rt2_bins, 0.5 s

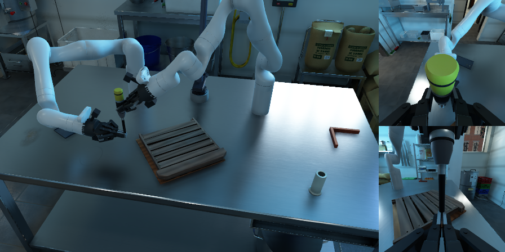R 520 -241 127, 0 99 -12, 100 0 0, 1. L 518 -208 268, 7 -81 -58, -100 -9 0, 31. Camera 1415 218 914, -78 -15 -61, -19 98 0

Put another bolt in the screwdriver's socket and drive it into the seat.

0 128 128 127 128 128 128 207 128 128 128 128 128 128 254
